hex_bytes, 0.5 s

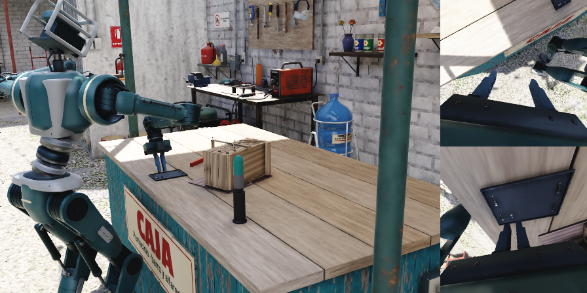R -269 557 1881, 19 92 -35, 87 1 49, 12. L -658 326 2192, 33 94 -9, -26 0 -96, 69. Base. Camera 599, -1 24 97, 100 3 0

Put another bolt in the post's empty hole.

87C7F98897E9458813E3B8008008008008008005E5800800800
